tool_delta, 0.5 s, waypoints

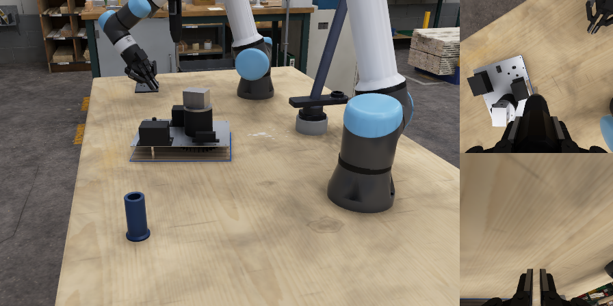R -289 430 1572, 56 79 -24, 62 -21 75, 8. L -157 126 1305, -2 100 2, 28 -2 96, 34. Camera 510, 0 41 91, 100 0 0

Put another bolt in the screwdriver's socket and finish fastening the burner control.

R599584454516546546501 L401419493500500500490
